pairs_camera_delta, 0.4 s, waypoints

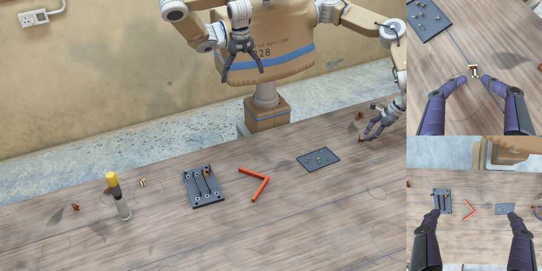R 145 -223 1308, 12 78 61, 95 -26 16, 126, tips 0 -74 146, 0 74 147. L 685 -2 1493, -39 63 67, 26 -62 74, 27, tips 0 22 146, 0 -22 147. Base. Camera 1025, -12 -78 -61

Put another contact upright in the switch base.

L: position x=-9 y=+15 z=+18 grip=-1 thumb thumb_x=+0 thumb_y=-1 thumb_z=+0 index index_x=+0 index_y=+1 index_z=+0 | base forward=+0 left=+0 turn_left=+0.0
